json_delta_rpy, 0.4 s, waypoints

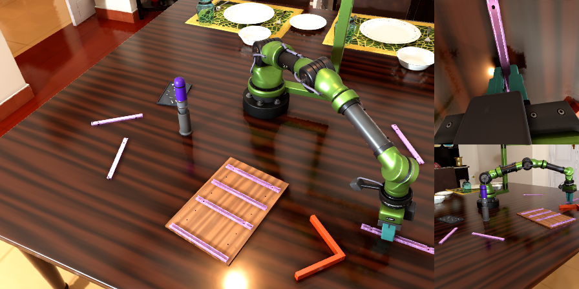R 419 465 14, 1 15 -99, 100 -6 0, 13. Camera 1064 321 819, -66 -33 -68, -41 91 -4

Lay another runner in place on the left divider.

{"arm": {"position": {"x": -0.4, "y": -6.3, "z": 14.2}, "rotation": {"roll": 0.3, "pitch": 0.1, "yaw": -0.6}, "grip": 0.09}}
